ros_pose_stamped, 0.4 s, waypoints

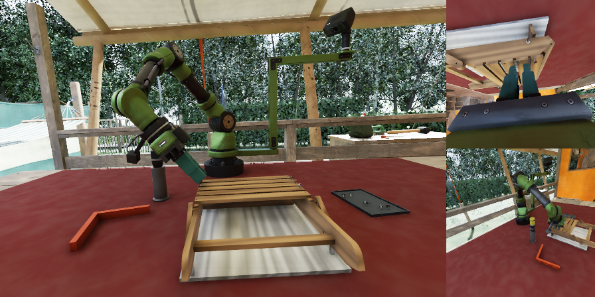R 397 -43 107, -9 62 -78, -99 -14 0, 13. Camera 864 39 243, -99 -4 -16, -4 100 -5
pose: {position: {x: 0.3969, y: -0.0425, z: 0.1073}, orientation: {x: -0.712, y: 0.620, z: 0.250, w: 0.215}}
gripper: {position: 0.0129}

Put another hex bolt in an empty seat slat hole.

pose: {position: {x: 0.3878, y: 0.0331, z: 0.1150}, orientation: {x: -0.872, y: 0.439, z: 0.193, w: 0.100}}
